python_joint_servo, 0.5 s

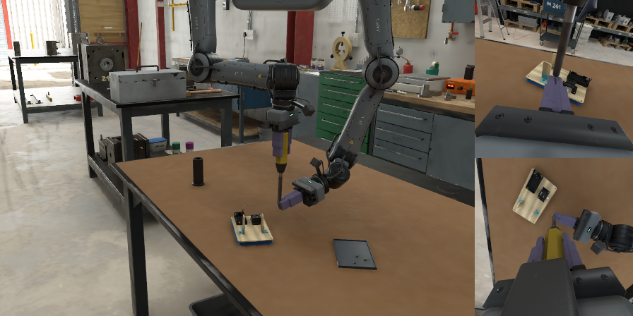R joints 7 0 -75 92 56 -99 124, 236 82 245, -1 -1 -100, -97 26 1, 32. L joints -7 17 -77 42 49 36 -138, 226 89 79, 74 -62 -27, -64 -76 0, 1. Torso joints 705. Base. Camera 1417 395 594, -89 -34 -29, -36 93 1
right.servo_j([0.126, -0.001, -1.310, 1.613, 0.979, -1.723, 2.169])
right.gripper.move(0.032)
left.servo_j([-0.116, 0.297, -1.351, 0.738, 0.847, 0.633, -2.404])
left.gripper.move(0.001)
torso.move(0.705)
base.move(0.000, 0.000, 0.000)

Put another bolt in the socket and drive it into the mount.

right.servo_j([0.080, 0.021, -1.249, 1.654, 0.792, -1.692, 1.860])
right.gripper.move(0.000)
left.servo_j([-0.116, 0.298, -1.352, 0.740, 0.849, 0.635, -2.405])
left.gripper.move(0.000)
